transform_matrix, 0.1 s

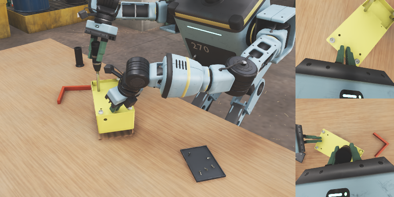R 606 -162 256, 40 5 -91, 16 -99 2, 32. L 649 -8 126, 0 -57 -82, -100 0 0, 7. Base. Camera 1160 668 656, -61 -61 -51, -71 70 0
right matrix: 0.901 0.161 0.402 0.606 0.153 -0.987 0.052 -0.162 0.405 0.015 -0.914 0.256; gripper: 0.032
left matrix: 0.003 -1.000 0.004 0.649 -0.824 -0.005 -0.567 -0.008 0.567 -0.002 -0.824 0.126; gripper: 0.007
base: 0.000 0.000 0.000

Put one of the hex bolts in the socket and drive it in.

right matrix: 0.896 0.161 0.413 0.604 0.153 -0.987 0.052 -0.161 0.416 0.017 -0.909 0.255; gripper: 0.000
left matrix: 0.008 -1.000 -0.003 0.650 -0.831 -0.005 -0.556 -0.009 0.556 0.007 -0.831 0.113; gripper: 0.009
